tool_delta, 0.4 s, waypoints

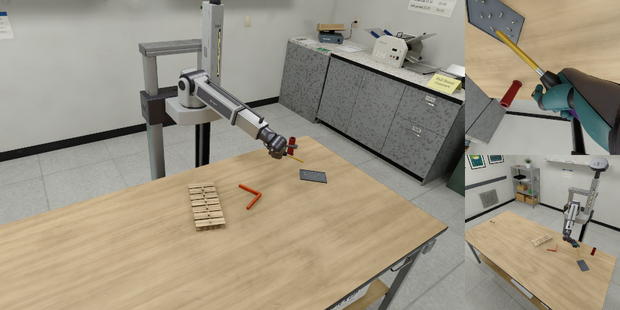R 332 910 1497, 28 9 96, -10 99 -6, 0, tips 36 64 103, 20 31 73, 5 29 74, -8 26 68, -20 28 68. Base. Camera 1815, 4 55 84, 100 -6 0

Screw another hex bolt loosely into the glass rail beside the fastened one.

R558511557527504513500t498502499i502499494m500500500r500501494l502500486
